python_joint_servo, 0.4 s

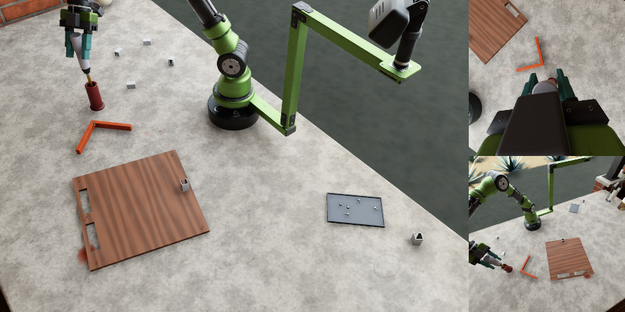R joints 48 25 -10 86 12 93 -137, 353 -296 218, 44 36 -82, 64 -77 0, 39. Camera 659 857 970, -41 -54 -74, -79 61 0
arm.servo_j([0.839, 0.444, -0.177, 1.506, 0.218, 1.617, -2.390])
arm.gripper.move(0.039)

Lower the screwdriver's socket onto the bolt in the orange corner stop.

arm.servo_j([0.810, 0.398, -0.146, 1.404, 0.119, 1.778, -2.353])
arm.gripper.move(0.029)
